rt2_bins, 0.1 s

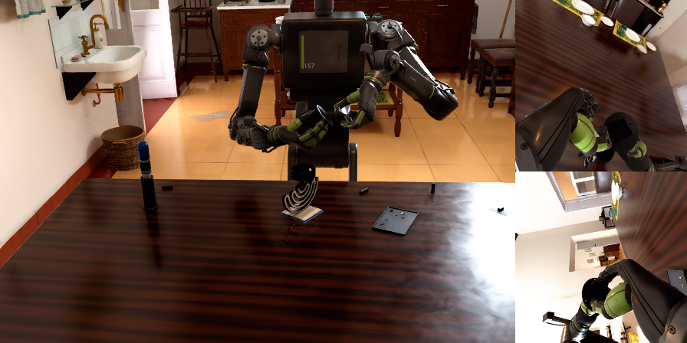R 523 -10 321, 1 76 65, 87 32 -39, 31, tips 16 26 124, 23 72 126, 6 72 125, -11 43 56, -22 42 50. L 535 39 317, 7 -83 -55, -86 -33 39, 15, tips 17 -26 107, 17 -68 107, 6 -44 74, -10 -40 66, -22 -39 60. Base. Camera 2046 0 828, -91 -11 -40, -11 99 -4

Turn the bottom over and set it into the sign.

0 128 128 128 128 128 128 211 128 128 128 128 128 128 128 128 128 128 128 128 128 128 128 130 124 129 127 127 128 214 128 128 128 128 128 128 128 128 128 128 128 128 128 128 128 128 128 128
